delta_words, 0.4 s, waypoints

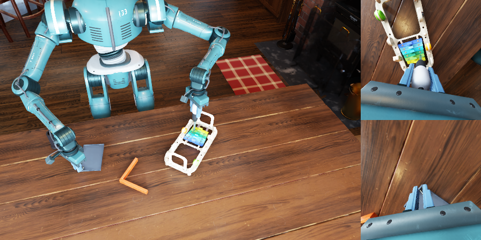R -419 1041 701, 0 100 0, -82 -1 57, 11. L 90 913 926, 0 100 0, -55 0 83, 34. Base. Camera 1074, 2 72 69, 100 -2 0

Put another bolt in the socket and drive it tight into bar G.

R right 2 down 1 away 2 cw 1 L down 6 tipaway 0 close 34 B500500500
